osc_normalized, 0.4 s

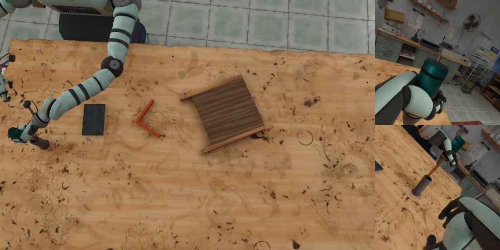R 571 -223 152, 2 6 -100, 100 7 2, 21, tips 14 16 90, 14 63 91, 5 37 63. L 759 -152 217, 0 -94 -34, -100 -2 4, 0, tips 13 -43 99, 18 -44 104, 4 -33 98. Base. Camera 1000 538 1466, -25 -1 -97, -6 100 1

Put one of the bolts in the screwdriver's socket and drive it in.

[0.019, -0.136, -0.129, 0.081, -0.009, -0.437, 0.47, 0.000, 0.000, 0.000, 0.000, 0.000, 0.000, 0.000, 0.000, 0.000, -0.016, 0.049, 0.478, -0.054, 0.124, 0.132, 1.00, 0.000, 0.000, 0.000, 0.000, 0.000, 0.000, 0.000, 0.000, 0.000, 0.000, 0.000, 0.000]
